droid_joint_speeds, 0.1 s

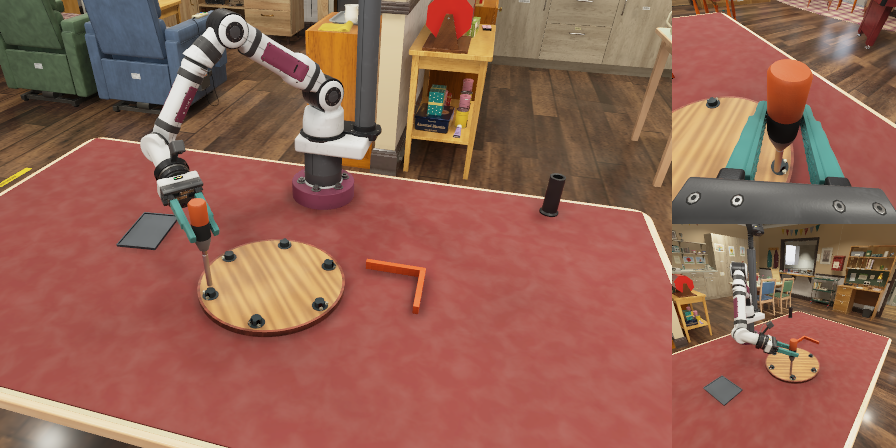R joints 38 48 98 56 83 13, 485 -93 166, 62 69 -37, 74 -67 -1, 34. Camera 1225 368 724, -81 -22 -54, -27 96 1

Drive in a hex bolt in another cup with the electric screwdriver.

[0.00, 0.06, -0.13, -0.03, 0.01, 0.07, 0.69]
